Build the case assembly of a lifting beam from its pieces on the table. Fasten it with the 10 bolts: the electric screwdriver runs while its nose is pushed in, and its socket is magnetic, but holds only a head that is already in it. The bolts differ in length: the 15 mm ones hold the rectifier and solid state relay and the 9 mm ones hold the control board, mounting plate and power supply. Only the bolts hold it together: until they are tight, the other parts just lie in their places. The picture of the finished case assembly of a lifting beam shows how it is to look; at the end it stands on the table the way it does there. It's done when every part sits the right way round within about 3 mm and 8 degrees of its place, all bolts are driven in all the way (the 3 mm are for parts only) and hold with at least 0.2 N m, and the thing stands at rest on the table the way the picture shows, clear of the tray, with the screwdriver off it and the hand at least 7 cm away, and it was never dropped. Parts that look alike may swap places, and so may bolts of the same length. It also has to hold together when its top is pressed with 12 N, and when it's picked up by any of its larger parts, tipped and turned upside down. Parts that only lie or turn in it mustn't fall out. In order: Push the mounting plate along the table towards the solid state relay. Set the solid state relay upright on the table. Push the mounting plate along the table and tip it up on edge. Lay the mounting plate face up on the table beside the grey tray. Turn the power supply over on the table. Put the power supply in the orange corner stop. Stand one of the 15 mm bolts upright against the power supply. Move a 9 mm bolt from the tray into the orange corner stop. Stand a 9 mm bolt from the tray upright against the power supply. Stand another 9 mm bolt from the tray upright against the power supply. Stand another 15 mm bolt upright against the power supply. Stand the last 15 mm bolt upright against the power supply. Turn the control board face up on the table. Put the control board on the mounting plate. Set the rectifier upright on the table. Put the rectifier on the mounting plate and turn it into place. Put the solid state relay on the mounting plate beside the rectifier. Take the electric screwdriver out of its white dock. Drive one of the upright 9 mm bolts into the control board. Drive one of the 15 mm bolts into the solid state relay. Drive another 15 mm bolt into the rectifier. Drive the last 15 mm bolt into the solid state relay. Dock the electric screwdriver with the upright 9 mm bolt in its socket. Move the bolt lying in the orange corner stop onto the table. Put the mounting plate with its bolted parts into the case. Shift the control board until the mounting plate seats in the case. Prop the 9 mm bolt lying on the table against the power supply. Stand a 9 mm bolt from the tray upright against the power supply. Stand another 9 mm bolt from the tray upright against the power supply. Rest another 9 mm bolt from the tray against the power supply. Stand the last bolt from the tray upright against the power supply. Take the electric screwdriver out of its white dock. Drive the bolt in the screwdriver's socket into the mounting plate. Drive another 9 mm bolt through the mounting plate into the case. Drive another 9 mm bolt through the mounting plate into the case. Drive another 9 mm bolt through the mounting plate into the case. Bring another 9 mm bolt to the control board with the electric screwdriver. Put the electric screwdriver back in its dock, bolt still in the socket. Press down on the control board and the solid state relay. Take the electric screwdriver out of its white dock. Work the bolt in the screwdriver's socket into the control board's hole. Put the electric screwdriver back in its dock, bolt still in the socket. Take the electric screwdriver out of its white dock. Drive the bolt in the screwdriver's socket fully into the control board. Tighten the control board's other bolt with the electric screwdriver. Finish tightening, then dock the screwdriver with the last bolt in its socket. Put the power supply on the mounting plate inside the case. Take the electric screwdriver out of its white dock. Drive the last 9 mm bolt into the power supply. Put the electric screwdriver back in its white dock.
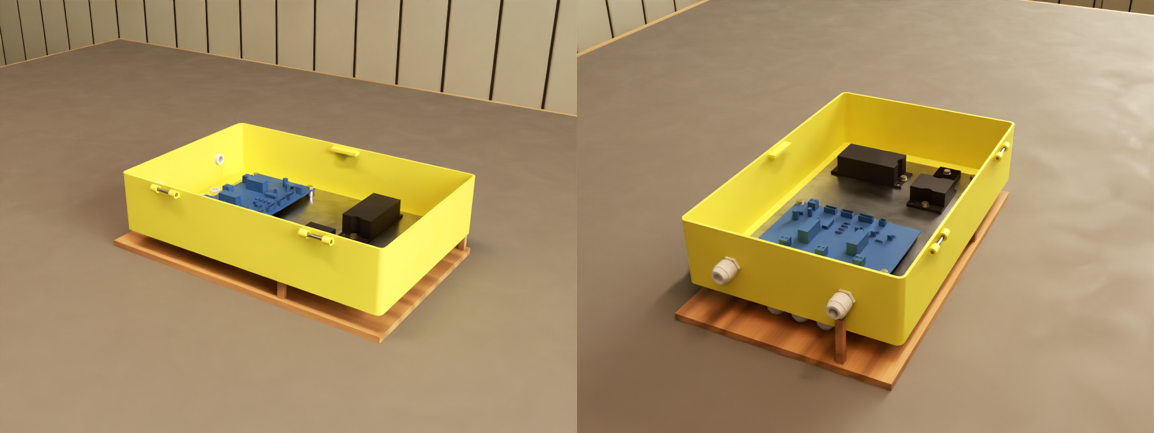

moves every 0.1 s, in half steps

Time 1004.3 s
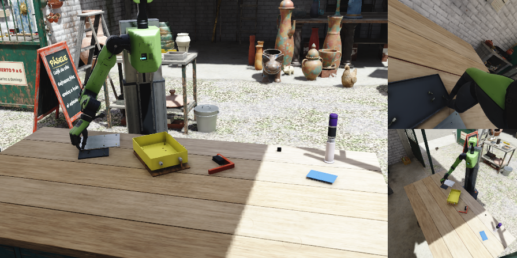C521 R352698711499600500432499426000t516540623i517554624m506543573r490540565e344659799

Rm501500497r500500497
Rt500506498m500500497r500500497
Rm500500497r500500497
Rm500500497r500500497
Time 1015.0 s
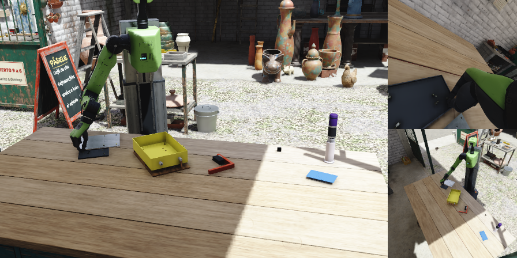C521 R353700708501600500433500425000t515542623i517553624m507545563r490543555e346660798

hold
R502500499
R500500500
hold
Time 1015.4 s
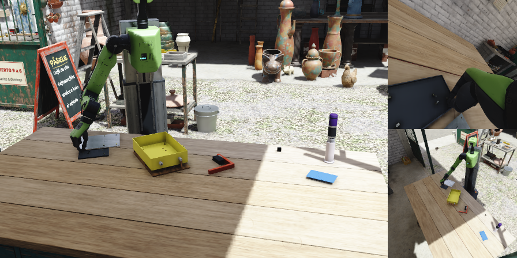C521 R353700708501600500433500426000t515542623i517553624m507545563r490543555e346660798

hold
hold
hold
hold
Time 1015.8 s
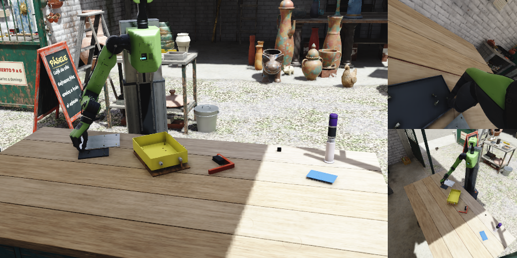C521 R353700708501600500433500425000t515542623i517553624m507545563r490543555e346660798

hold
R505498496499490503500
R511496490499476507500
R515496489498470510500
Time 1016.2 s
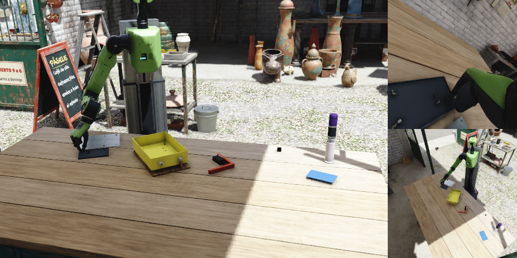C521 R355700707497600499442498419000t515542623i517553624m507545563r490543555e346660798

R515498490498470510500
R514500493498472510500
R514502493498472510500
R515502495497472508500
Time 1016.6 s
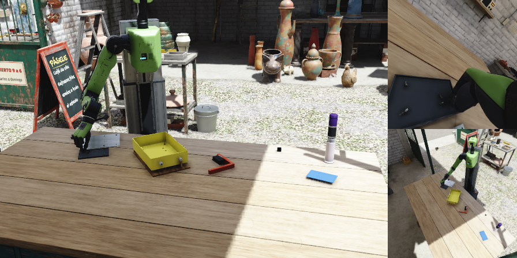C521 R357700705491600496460493409000t515543622i517552623m507545563r490543555e346661799

R515500495497474508500
R508498498498484505500t501503499i501497499
R502496499499494503500t501504499i501496499
R498490501
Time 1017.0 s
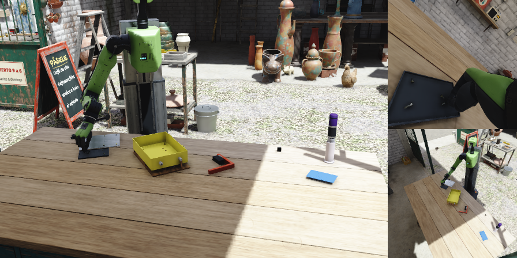C521 R358699705487599494469490405000t515543623i517552624m507545563r490543555e346661801

R498482501499502503500
R501486502
R500492500t500505498
R500498500500500500500
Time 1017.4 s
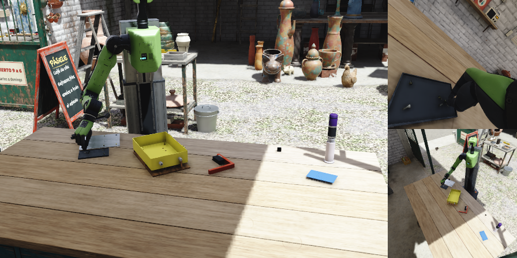C521 R358697705487599494469490406000t515543623i517552624m507545563r490543555e345660800

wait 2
Rt501504499i500495498
R495502504
R487502510498502501500
R487500510t500495502i499504502m500498508r500498508
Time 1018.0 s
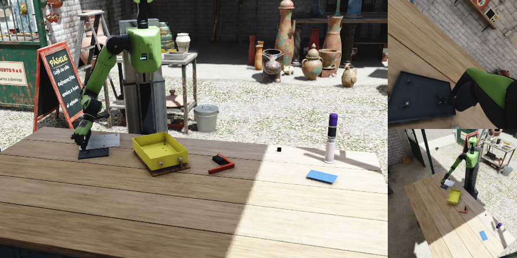C521 R356697706486599493468489406000t515543623i517552624m507545563r490543556e344660801

hold
hold
Rr500499505
Rt500499500m500500502r500499503
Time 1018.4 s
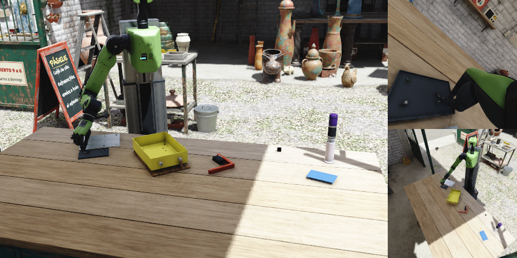C521 R356697707486599493468489406000t515539625i516556626m507543571r490540565e343659802

hold
Rm500500503
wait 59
R500498500
R500496500
R500490500
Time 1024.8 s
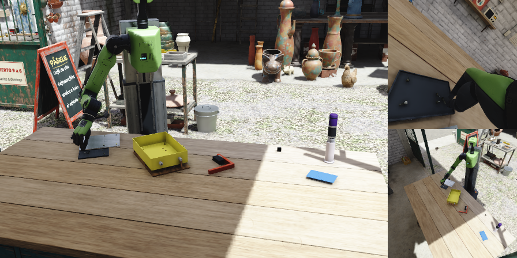C521 R356697707486599493468489406000t515538625i516556626m507543574r490540566e343659802

R500486500498500501500
R500482500
R500478500499500503500
R500476500
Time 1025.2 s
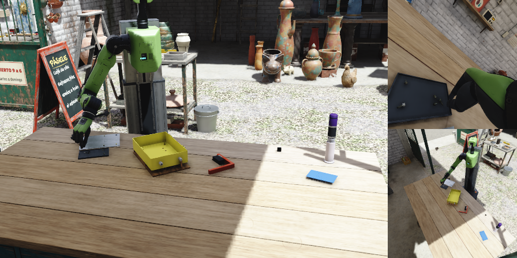C521 R356693707485599492468487406000t515538625i516556626m507543574r490540566e342659801

R500480500501502502500
R500486500
hold
hold
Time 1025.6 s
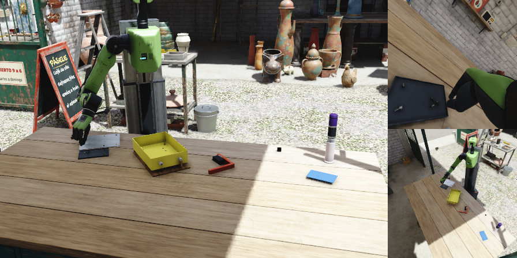C521 R356690707484598492467487407000t515538625i516556626m507543574r490540566e342658800

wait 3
Rt500498500i500503500
Rt500488502i499515502
Rt500472503i499527503
Rt501465501i498540499
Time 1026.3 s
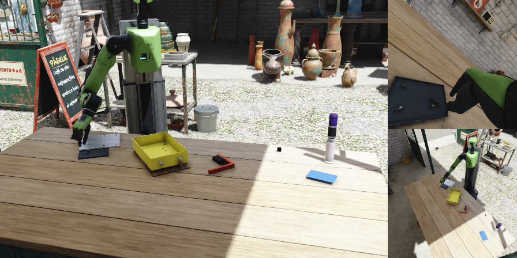C521 R356690707484598492467487407016t515526627i515571628m507543574r490540566e342658800

Rt501466498i500529498
Rt501476496i501517497
Rt500485496i501510497
hold
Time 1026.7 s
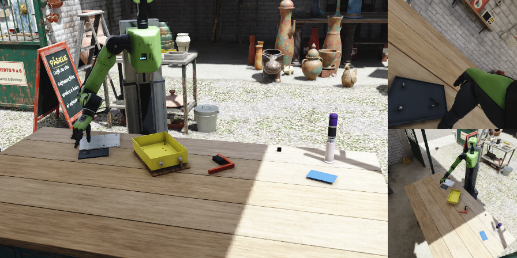C521 R356690707484598492467487407067t516491624i515601625m507543574r490540566e342658800

hold
hold
hold
R500496500
R500482500e498482501
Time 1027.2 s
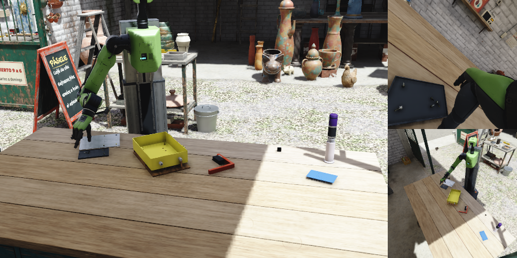C521 R356690707484598492467487407070t516488623i515602625m507543574r490540566e342658800

R500464500e499464503
R500450500e499448503
R500448500e499446503
R500448500e498446501
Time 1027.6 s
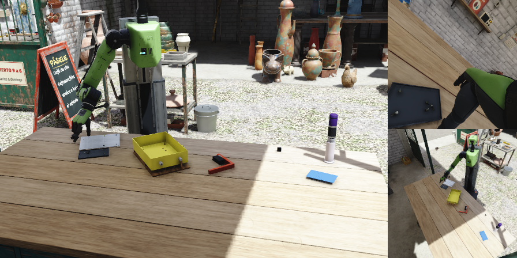C521 R356681707484598492467487407070t516487623i515602625m507543574r490540566e342649800

R500458500e499454503
R500474500
R500490500
R500498500500500500500
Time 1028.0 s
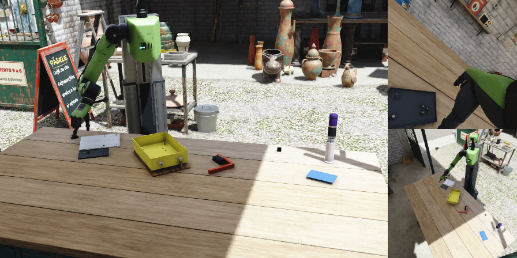C521 R356675707484598492467487407070t516487623i515602625m507543574r490540566e342643800

hold
hold
hold
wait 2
R500502500499500498500t500512502i500494501
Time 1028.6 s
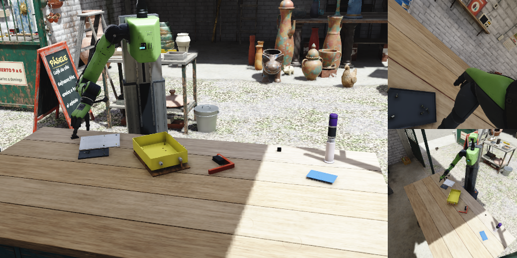C521 R356675707484598492467487407070t516487623i515602625m507543574r490540566e342643800

R501504502497506495500t500517501i500488501
R501506502496512491500t500517497i500490500
R504510503495516485500t500512490i500495498
R504516505494520483500t500512483i500494489
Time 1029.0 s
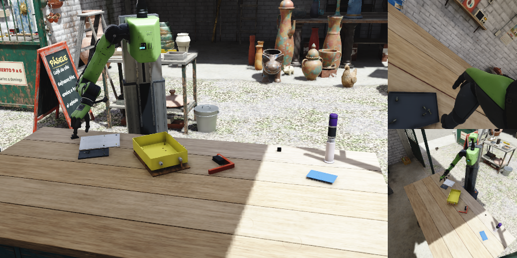C521 R357676707489599491459487410044t516507620i515589626m507543574r490540566e341643801

R503520507492522479500t500509486i500489482
R502526508492524477500t501512492i501490484
R502532510493524477500t501511497i501491491
R502536510494522478500t501512499i501490498
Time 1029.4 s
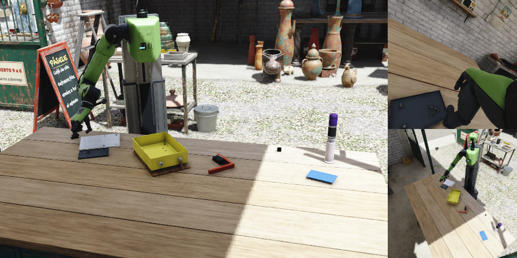C521 R358682708503599486443490418023t517521607i516576608m507543574r490540566e342644804

R502542508495520480500t501508500i502488500
R500548509496516482500i501488500
R501548506498510486500t500502500i500495500
R501544506499506489500t500504500i500495500
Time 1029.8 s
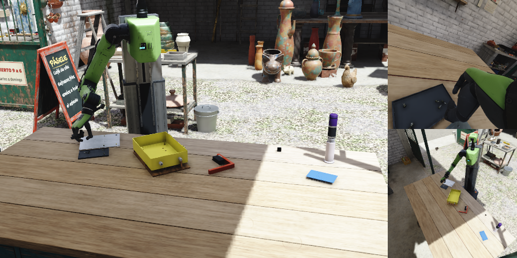C521 R358691710514598483433496426008t518530607i518563608m507543574r490540566e343646807

R500536504501504493500t500498499i501496499
R499526503t500505496i502488495m500500498r500501498
R500520500501500497500t502514492i504483490m500500497r500500497
R500516500t502518491i503483490m500500497r500500497
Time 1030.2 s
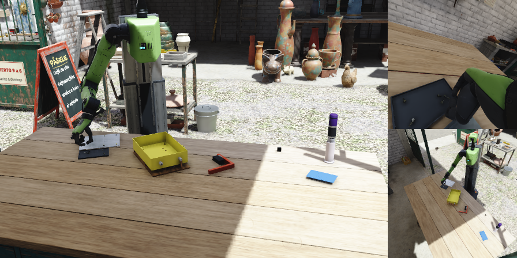C521 R358697710517597483432499427000t518536603i520551603m507543572r490541564e345647808

Rt499495503i498509505m499500500r500499500
Rt499496503m499500502r500500503
hold
Rt500499502m500500502
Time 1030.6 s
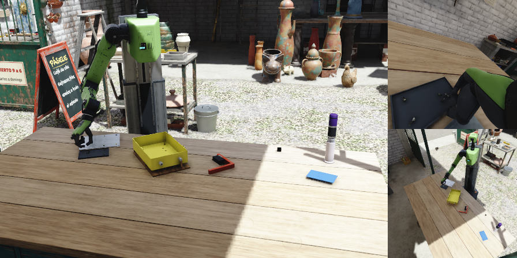C521 R358698710517597483432499427002t517535605i518559607m506543573r490540566e345647808

hold
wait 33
R500510496500498500500
R499528489500496500500
R498532487
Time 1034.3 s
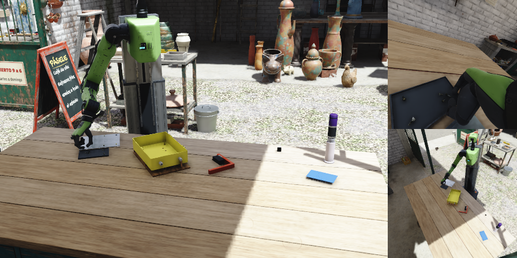C521 R358701709517597483433499426003t518534606i518560608m506543574r490540566e346648808

R498522486500498500500
R498510486
R498506486
R499506489
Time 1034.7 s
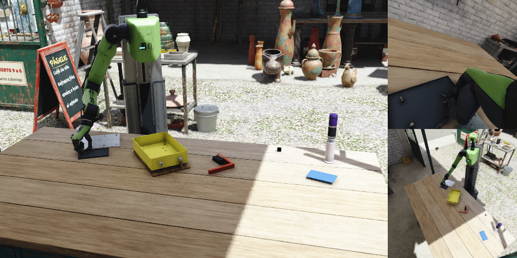C521 R358704706518597484434499425003t518534606i518560608m506543574r490540566e348648805

R499506494500498500500
R499508498
R498510501
hold
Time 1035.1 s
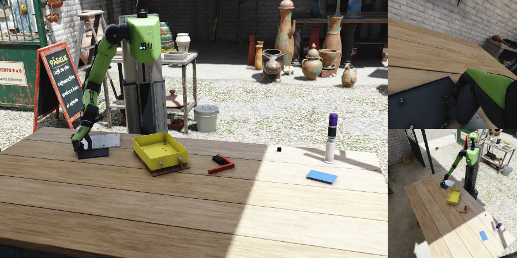C521 R358705705518597483434499425002t518534606i518559607m506543574r490540566e349648804

Rt500499500
hold
R499510503
Ri500502501
Ri499502502
Rt500501500i500500501
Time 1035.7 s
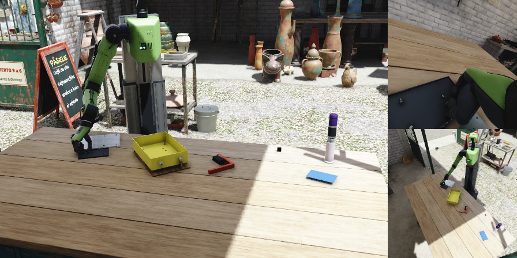C521 R358705705518597483434499424002t518534606i518559607m506543574r490540566e349648804

Rt500503499i500498500m500500499r500500499
Rt501506498i501496498m500500497r500500497
Rt500506498i500496498m500500497
Ri500498499m500500497r500500497
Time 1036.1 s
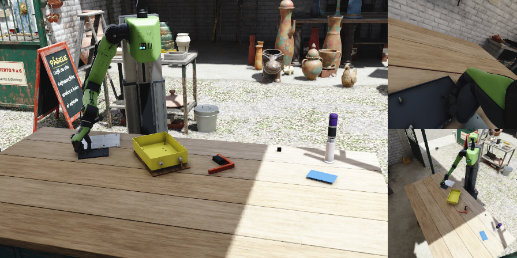C521 R358706705518597483434499425000t518540604i519555605m506543571r490540563e349648805

Rt500503500i500498500m500500497r500500497
Rm500500497
Rt500502500i500497500m500500497r500500497
Rt500503499m500500497
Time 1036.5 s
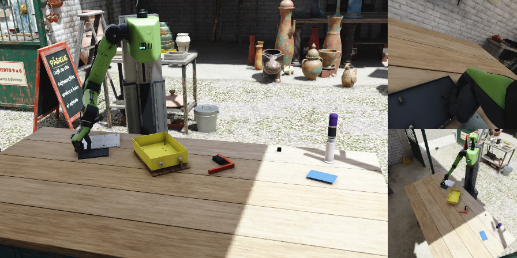C521 R358705705518597483434499425000t518540604i519554606m506543567r490540560e349648804

Ri501497499m500500497r500501497
Ri501496499m500500497
Rm500501498r500501498
Rr500501498
Rm500501499
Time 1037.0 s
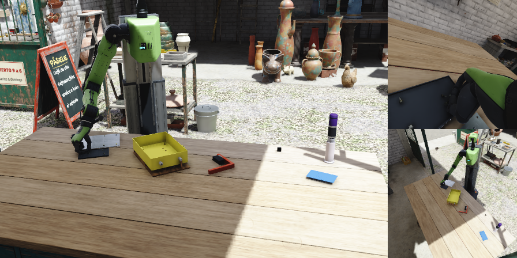C521 R358705705518597483434499425000t518540604i520554606m506544564r490542556e349648804

R500504500m500501499r500501499
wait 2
R501504502
hold
R501502502t500504499
hold
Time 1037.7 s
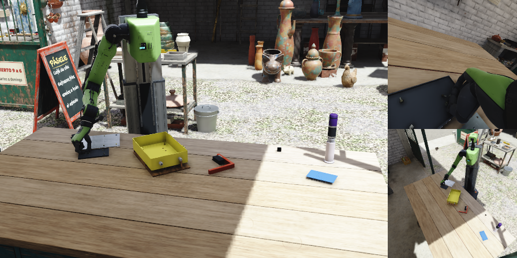C521 R358705705518597484434499425000t518541605i520554606m506545563r490543556e349649805

hold
Ri500496498
R500502500
hold
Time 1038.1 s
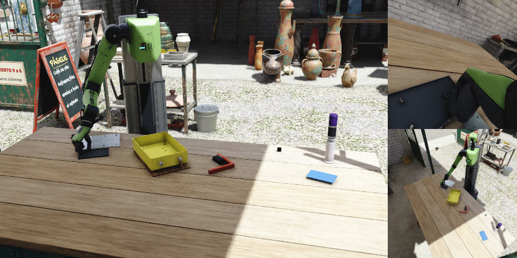C521 R358705705518597484434499425000t518541605i519554607m506545563r490543556e349649804

R498500501
hold
R498498501
R500496500
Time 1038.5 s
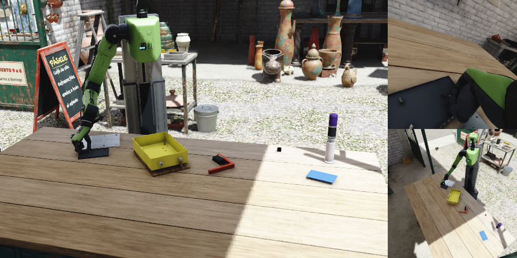C521 R358705706518597484434499425000t518541605i519554607m506545563r490543556e349648805

R500494500
R500494500500502500500
R500496500
hold
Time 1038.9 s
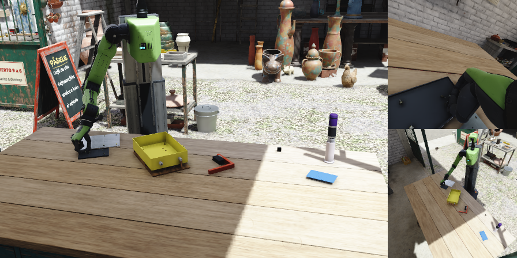C521 R358704706517597483433499425000t518541605i519554607m506545563r490543556e348648805

hold
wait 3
R501496502i501497498
R501492502t500502499
R500490500i500498499
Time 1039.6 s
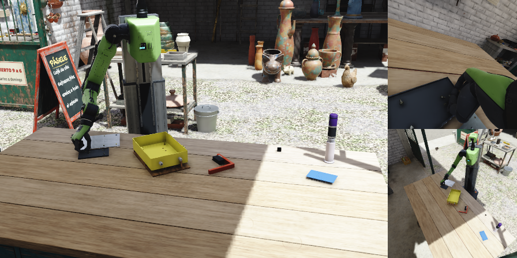C521 R358703706517597483433499425000t518541605i519554607m506545563r490543556e348648805

R500490500m500500501r500500501
hold
Rm500500502
Rr500500501
hold
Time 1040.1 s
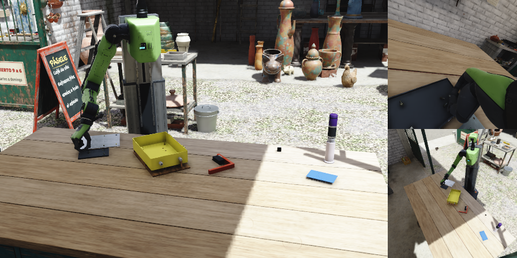C521 R358702706517597483433499426000t518541605i519554607m506545564r490543557e348648805

Rm500499501
Rr500499501
hold
Rm500500501
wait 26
Rt501501500
hold
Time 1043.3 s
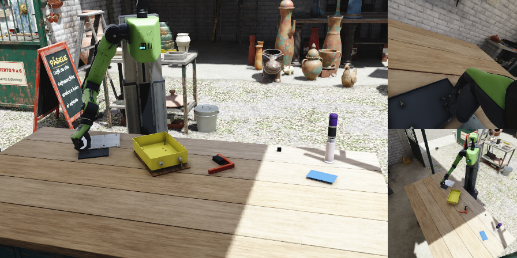C521 R358702706517597483433499426000t518541605i519554607m506544566r490542558e348648805

hold
Rt500502499
hold
hold
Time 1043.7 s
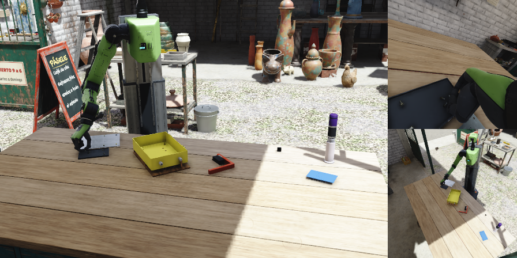C521 R358702706517597483433499426000t518541606i519554607m506544566r490542558e348648805

hold
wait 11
R500498500
R500490500500502500500
R497480499
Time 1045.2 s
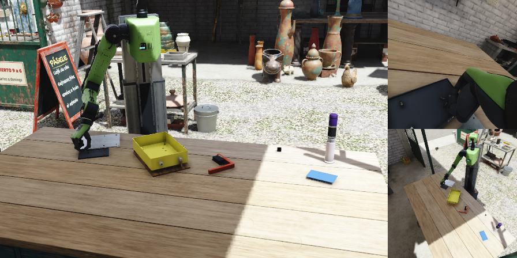C521 R358702706517597483433499426000t518541606i519554607m506544566r490542558e348648805

R492470497500508500500
R485468496503514501500
R477468493504522500500
R470474492506528499500
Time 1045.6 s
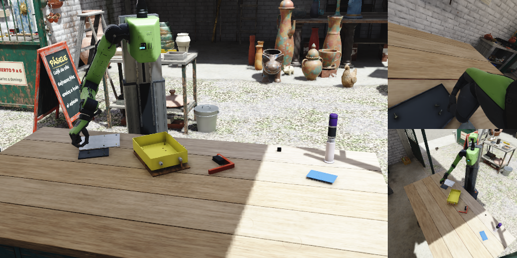C521 R355695705515597483426499433000t518541606i519554607m506544566r490542558e346646802

R465480492508532498500
R463484493508534498500
R462486494508536498500
R461486496508536498500
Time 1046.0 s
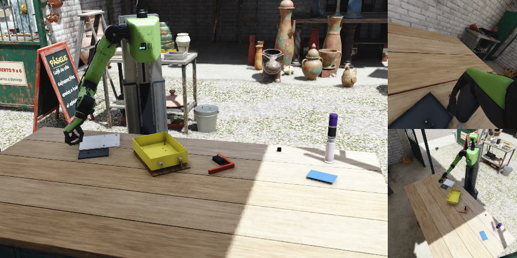C521 R347692703513598485412504452000t518541606i519554607m506544566r490542558e346644796

R464490499508536498500
R465492501507536497500
R466492503507538497500
R466492503508538498500
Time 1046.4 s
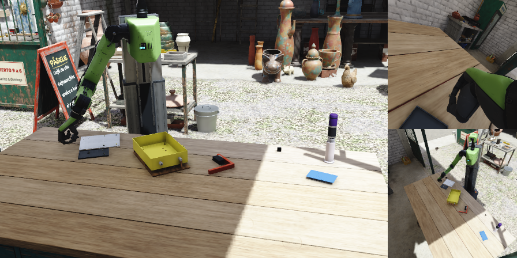C521 R340690703511599487403508477000t518541606i519554607m506544566r490542558e346642789

R469492504506536499500
R469494506506536499500
R469496508506536499500
R471496509506536499500
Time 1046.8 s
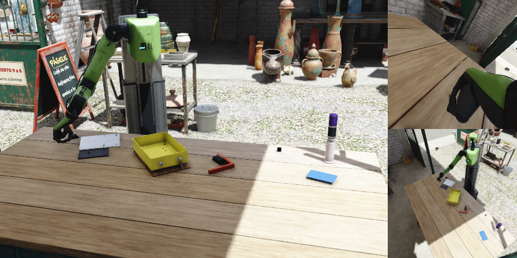C521 R334690704509599489400509501000t518541606i519554607m506544566r490542558e348640783

R474496510506536499500
R476496511507536501500
R477498513507536501500
R478498515505536502500
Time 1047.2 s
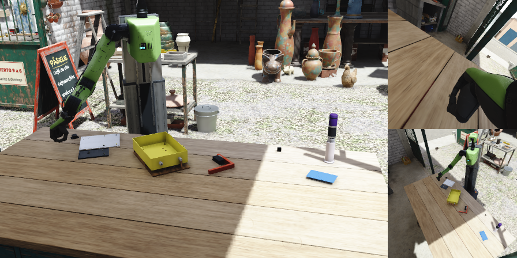C521 R328689706506599492405508530000t518541606i519554607m506544566r490542558e349637777

R481500516505536502500
R482500517506536504500
R484500518508536503500
R486500518508536503500
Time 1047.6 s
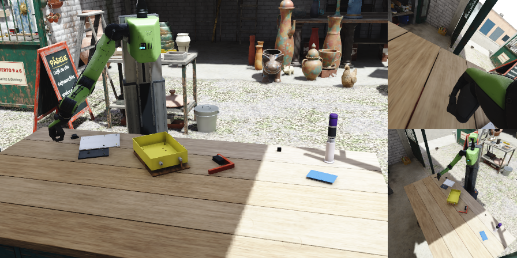C521 R324689709503600495416505554000t518541606i519554607m506544566r490542558e350634772

R491500518506536504500
R491500518506534504500
R492500517506530504500
R494500516506526504500
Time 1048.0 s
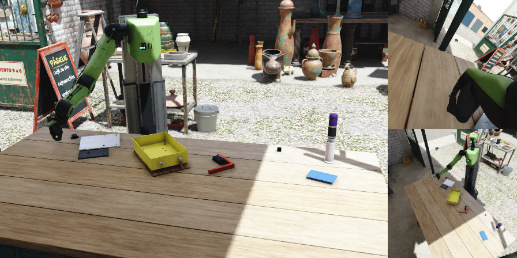C521 R322689713499600500431500573000t518541606i519554607m506544566r490542558e352631767

R497502512505520502500
R500500509504514503500
hold
hold
